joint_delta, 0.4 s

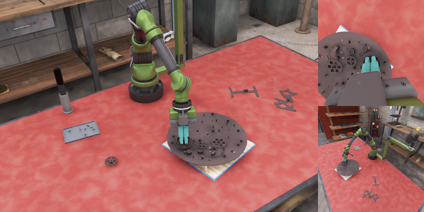R joints 28 29 26 107 -41 43 33, 453 -79 77, 22 -12 -97, -48 -88 0, 6. Camera 1238 -579 917, -72 37 -59, 50 87 -6

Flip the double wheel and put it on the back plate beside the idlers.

R496507494503496489510495
